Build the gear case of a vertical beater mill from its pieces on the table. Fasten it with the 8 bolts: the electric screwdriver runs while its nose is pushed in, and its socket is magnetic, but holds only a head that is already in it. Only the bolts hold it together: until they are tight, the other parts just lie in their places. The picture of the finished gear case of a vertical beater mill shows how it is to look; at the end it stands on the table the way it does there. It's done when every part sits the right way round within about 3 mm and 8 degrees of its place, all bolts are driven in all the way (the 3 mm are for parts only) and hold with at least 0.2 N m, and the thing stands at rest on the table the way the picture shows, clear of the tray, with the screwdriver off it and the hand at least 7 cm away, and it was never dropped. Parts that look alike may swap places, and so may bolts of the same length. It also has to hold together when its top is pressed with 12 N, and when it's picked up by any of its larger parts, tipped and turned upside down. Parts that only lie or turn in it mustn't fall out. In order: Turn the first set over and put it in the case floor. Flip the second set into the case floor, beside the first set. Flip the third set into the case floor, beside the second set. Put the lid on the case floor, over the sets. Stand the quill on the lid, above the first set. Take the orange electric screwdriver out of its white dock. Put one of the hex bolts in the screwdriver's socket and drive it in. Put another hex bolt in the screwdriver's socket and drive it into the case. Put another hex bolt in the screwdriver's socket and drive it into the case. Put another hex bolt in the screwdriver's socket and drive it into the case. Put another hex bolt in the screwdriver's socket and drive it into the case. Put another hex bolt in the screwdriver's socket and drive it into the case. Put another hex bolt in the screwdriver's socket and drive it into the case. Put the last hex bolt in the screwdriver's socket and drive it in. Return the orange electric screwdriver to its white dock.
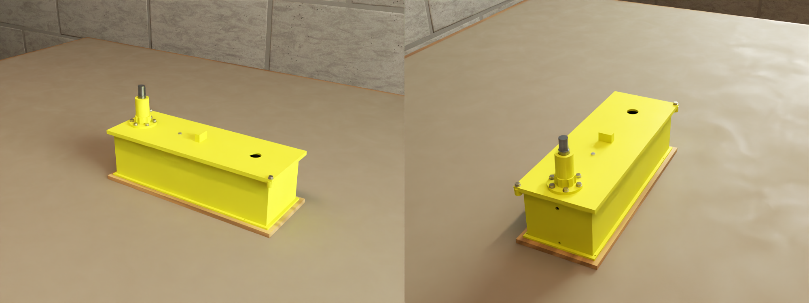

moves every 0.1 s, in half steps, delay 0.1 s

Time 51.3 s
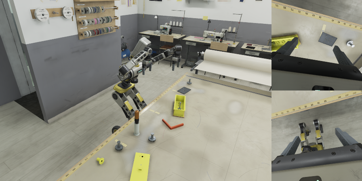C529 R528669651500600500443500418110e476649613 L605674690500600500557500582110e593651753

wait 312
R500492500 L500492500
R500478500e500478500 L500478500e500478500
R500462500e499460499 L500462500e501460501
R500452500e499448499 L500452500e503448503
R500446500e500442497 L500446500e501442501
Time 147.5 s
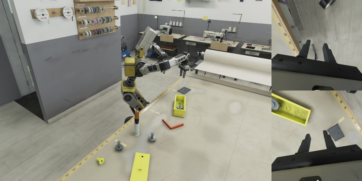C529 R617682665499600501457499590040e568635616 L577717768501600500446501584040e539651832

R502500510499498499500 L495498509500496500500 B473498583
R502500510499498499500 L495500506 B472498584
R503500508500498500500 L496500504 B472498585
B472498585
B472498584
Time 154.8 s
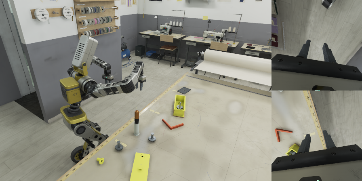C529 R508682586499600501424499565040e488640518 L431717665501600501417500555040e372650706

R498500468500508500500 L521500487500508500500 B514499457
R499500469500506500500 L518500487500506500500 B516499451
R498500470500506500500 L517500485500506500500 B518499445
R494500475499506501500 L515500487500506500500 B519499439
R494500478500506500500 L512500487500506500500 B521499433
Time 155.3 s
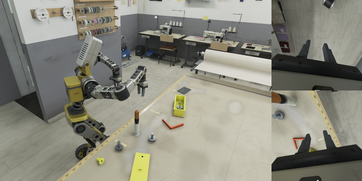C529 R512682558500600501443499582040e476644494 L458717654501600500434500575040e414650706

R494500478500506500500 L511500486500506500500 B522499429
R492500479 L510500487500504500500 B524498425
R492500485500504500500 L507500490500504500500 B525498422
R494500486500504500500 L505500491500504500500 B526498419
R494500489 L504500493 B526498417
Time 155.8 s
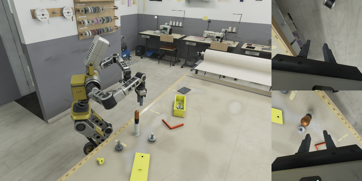C529 R509682527500600501469499595040e459646478 L484717635501600500458500591040e452650698

R494500492500502500500 L503500491500502500500 B526498416
R496500496 B527498416
B527498417
B526498418
R501500501 L500500503 B525498421
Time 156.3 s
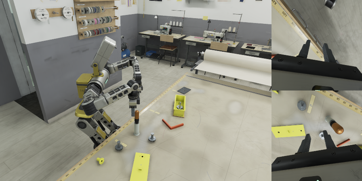C529 R497682496501600501502499600040e434647465 L508717605500600500490500599040e497650675

R504500501500498500500 L499498504499498499500 B524498424
R509500505 L499500507 B523498427
R510500507499498501500 L500500508500498500500 B522499431
R513500507499496501500 L500500511500496500500 B520499436
R517500508500496500500 L503500514500496500500 B518499442
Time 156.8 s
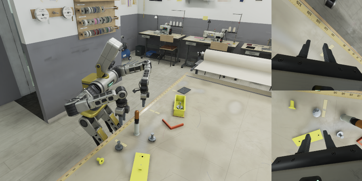C529 R480682473501600501529499596040e411646461 L520717576501600500517500599040e529650647

R520500508500496500500 L503500517500496500500 B516499449
R523500508500494500500 L503500517500494500500 B514500455
R524500509500494500500 L505500518500494500500 B512500462
R524500509500494500500 L505500521500494500500 B510500469
R527500509500494500500 L505500521500494500500 B508500477
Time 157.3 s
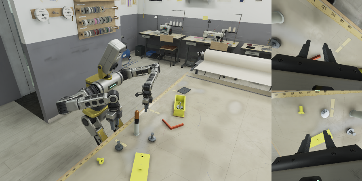C529 R471682462500600501542499591040e400643462 L526717558500600500531500595040e547650626

R530500509500492500500 L505500521500492500500 B505500485
R530498509500492500500 L506500522500492500500
R530498509500494500500e526482502 L506500522500494500500
R524500509500494500500 L506500520500494500500
R514500505 L505500513
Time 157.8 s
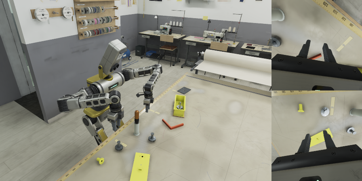C529 R475682462500600501540499592040e404640462 L527717559500600499529500596040e549651627

R506500500
R503500500
hold
R501500501 L500500503
hold
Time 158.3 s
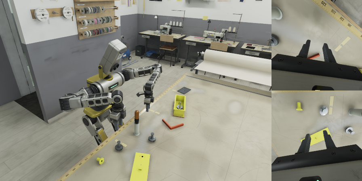C529 R477682463500600501539499592040e406639462 L528717561500600500527500596040e549651629

L500500500
L500500500
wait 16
R501500501500500500505
R510504507500498500500
R523510513500496500500
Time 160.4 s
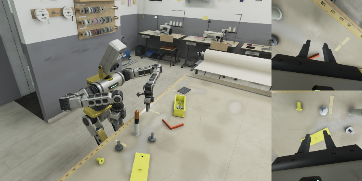C529 R477682463500600501539499592045e406639462 L528717561500600500527500596040e549651629

R542518526500494500500
R558524538500492500507
R574532547500490500500
R581534551500490500506
R581536554500490500500e582492515
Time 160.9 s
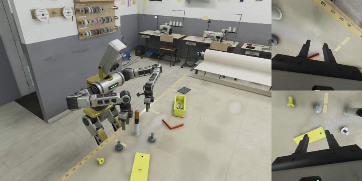C529 R490687471500600501533499594052e418637463 L528717561500600500527500596040e549651629

R579534556499488499506
R579536556500488497500
R581536554501488499506
R579534553500488500500
R578534551499488499506
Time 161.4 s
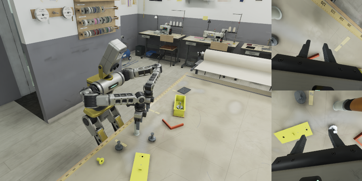C529 R511697486500600501523499597070e442638468 L528717561500600500527500596040e549651629

R578538551500488497500
R575544549500488497500
R562552542500490500500
R548558531500492500500
R530560518499494499500
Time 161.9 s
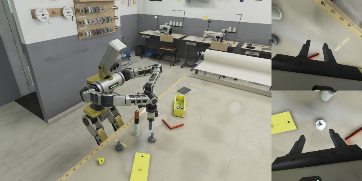C529 R532710501499600501511499599076e465647481 L528717561500600500527500596040e549651629

R516554509500496497505e519522512
R507538504
R503522500500498500497
R500510500
R499504501500500500500
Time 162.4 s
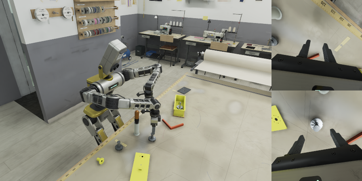C529 R535720503500600500508500600078e468651483 L528717561500600500527500596040e549651629

hold
hold
hold
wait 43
R499508499
R496520499
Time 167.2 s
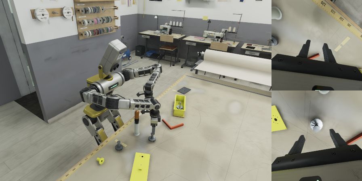C529 R535720503500600501508499600078e467651483 L528717561500600500527500596040e549651629

R496538499
R497550500
R497554500
R497552500
R500550500
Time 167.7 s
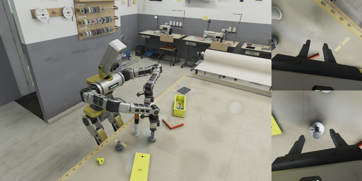C529 R534732503500600501508499600078e468656483 L528717561500600500527500596040e549651629

R501546501
R500536503
R500526503
R500516500
R501508499
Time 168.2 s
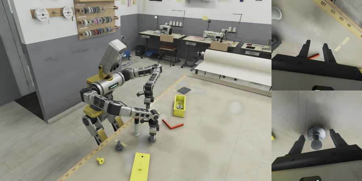C529 R534742503500600501508499600078e469662484 L528717561500600500527500596040e549651629

hold
R500500500
R499500501500500500460
R500500500500500500460
R500500500500500500460
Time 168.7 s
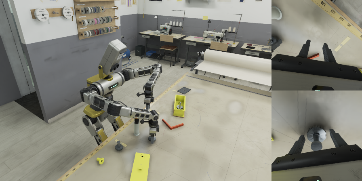C529 R534743503500600501508499600063e470663484 L528717561500600500527500596040e549651629

R500500500500500500460
R500500500500500500490
R500500500500500500490
R500500500500500500490
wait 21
R500496500
R500490500
R501474499 L500498500
R501456501501496499500 L500496500499500501500
R503438503505488494500 L504488498490500507500
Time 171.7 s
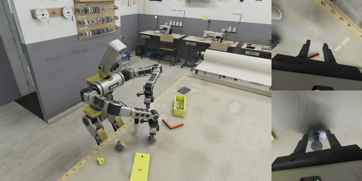C529 R534739503500600501508499600057e469660483 L528717561500600499527500596040e549651630

R503430506512478490500 L511476497481498515500
R503428508519466482500 L518460495467496524500
R505428513525454474500 L524444492453496535500
R506426514526446467500 L529430492445496541503
R508424515524444462500 L535422492441496546500
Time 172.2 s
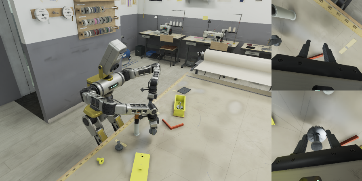C529 R535723505511598515482487597057e461656476 L531708560483595476523528593040e547655645

R508426518523444458500 L537418493439496547495
R508430521520446456500 L539416493439496547500e475524550
R507436531517448450500 L538412495439498547500
R507438542515450446500 L538410495439498547500
R507442551512452443500 L537416499443498546500
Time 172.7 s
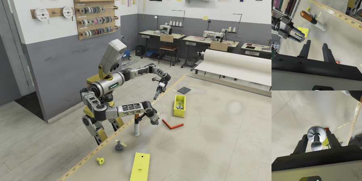C529 R537702511534581548427491568057e448661466 L542684559449547428493581558038e539665663

R507444554510456440500 L533426500449498543500
R506444558509460437500 L526442502460500534503
R505444559507462435500 L516462501474502522500
R506442558506466432500 L507480498485502513496
R507440556505472431500e499548504
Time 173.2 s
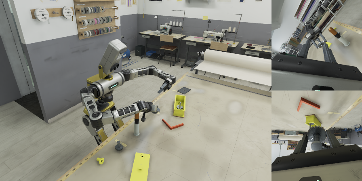C529 R538689525549554569413529539057e444671464 L549668559443504418468591527041e539669663

R507440556502478428500 L500500500e500496500
R506440558501482426500
R503444552501486429500
R503454547501490438500
R502460535500496450500
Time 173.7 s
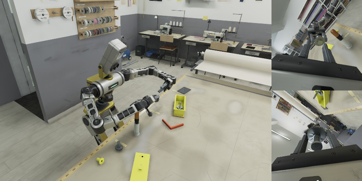C529 R540674540557516580443578525057e445685468 L550667559442500418466591524037e539669662

R501472525500498467500
R499484513501500482500
hold
R500498500
hold
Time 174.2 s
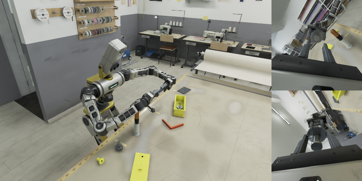C529 R540668545558500582466591524057e447693472 L550667559442500418466591524037e539669662

hold
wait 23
L496500496
L491500489
L484498476
L476498464
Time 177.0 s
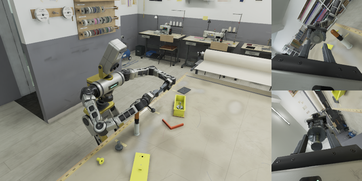C529 R540668545558500582466591524057e448693472 L548667557442500418466591524037e540669662

L470498458
L473498461
L478500471
L485500481
L490500488
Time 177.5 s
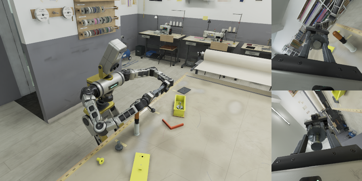C529 R540668545558500582466591524057e448693472 L542667548442500418466591524037e542670658

L494500492
L497502494
hold
hold
L500500500500500500463
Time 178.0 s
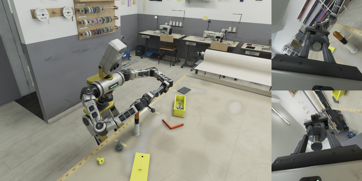C529 R540668545558500582465591524057e447693472 L541667546442500418466591524037e543670656

hold
hold
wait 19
R499500501500498500515
R493500493500498500511
R485500483500500500519
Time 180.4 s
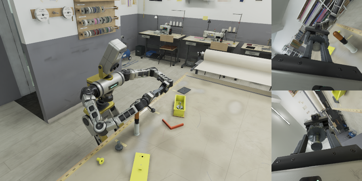C529 R540668545558500582466591524057e448693472 L541667546442500418466591524025e543670656

R474502467 L500496503501500496500
R462502453 L503494506507500490500
R463504452497500500500 L506488508513502477500
R472504460497498500493 L514484511520502464500e504458496
R491506480496498502500 L522480518531506452500
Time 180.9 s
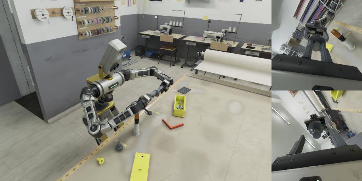C529 R533668536558501581466591524076e439694468 L542667547442510419474592530025e543667657

R509510503493500502494 L528474523537508444500
R522514521492500500500 L530470526541512439500
R529514530490500502494 L533466529541516439500e506428453
R532514536492500503500 L535466527542518441500
R532514536492500503494 L536464529545520443500
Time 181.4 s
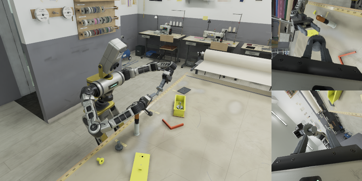C529 R536671537557507582465592518057e441693469 L550660554455564437524576560025e545651649

R534512534490500502500 L536462531548524446500
R532514533490500502495 L538462533549528448500e487426430
R532514533490500502500 L533464529547526453500
R531514534490500502495 L528468526544524462500e473436447
R529514533492500503500 L522476521533520474500e469444463
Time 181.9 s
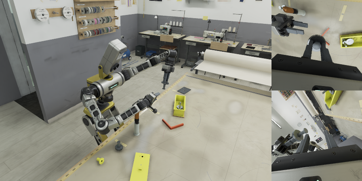C529 R544675547557515581463592509046e452689473 L560650562487597480564523573025e543632631

R525512529492500503500 L515482514522514482500e474458478
R519508521493500502500 L507490507511506491500
R512506514 L501496501506502497500
R504504507
R501500501500500500503
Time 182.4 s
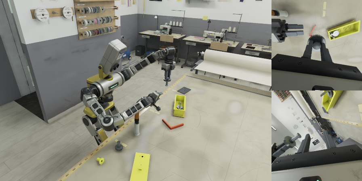C529 R550678554556521580461592503041e459686477 L563647566501600500573499568025e538623625

R500500500
R500500500500500500496
hold
hold
hold
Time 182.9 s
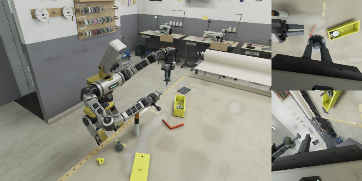C529 R551678554556521580461592503040e459686477 L563647565500600500573499568025e538623625

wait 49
L504502504500494500500
L509508508500484500500
L516518518500466500500
L522526523500452500500e498500528
L529534530500438500500e493496534
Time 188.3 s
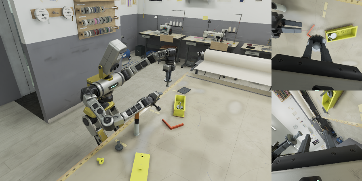C529 R551678554556521580461592503040e459686477 L566650568501600500560499580025e538624627

L532538536500428500500
L535542539500424500500
L537542540500424500500e502514532
L534542537500426500500
L534540537500426500500
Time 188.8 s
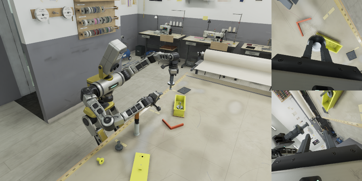C529 R551678554556521580461592503040e459686477 L575661578500600500496500600025e538626636

L535542536500424500500
L536542534500424500500
L535542536500424500500
L535542536501424499500
L536542537501424499500
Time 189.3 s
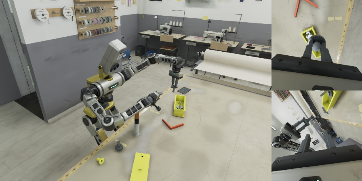C529 R551678554556521580461592503040e459686477 L584673588500600500432500573025e540631642

L536540537500424500500
L536542537500424500500
L535542539500424500500
L535542536500424500500
L535542536500424500500e509530511
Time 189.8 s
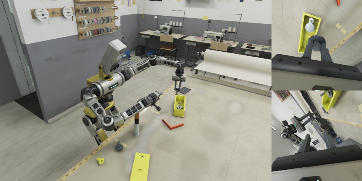C529 R551678554556521580461592503040e459686477 L594685598500600501401500511025e541636646

L535540536501424499500
L534542537501426499500
L532544533500430500500e507530504
L529546530500438500500
L520544522500454500500
